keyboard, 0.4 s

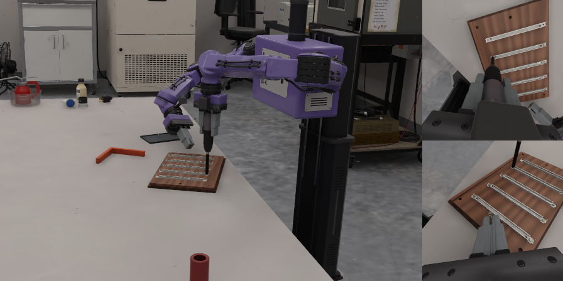R -56 616 1954, 45 58 -68, -74 -19 -64, 3. L 12 504 1746, -1 100 0, -84 -1 54, 32. Base. Camera 667, 1 29 96, 100 -4 0

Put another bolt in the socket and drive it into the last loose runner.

R> d3 f16 s7 i2 e4 l6 z3 L> x10
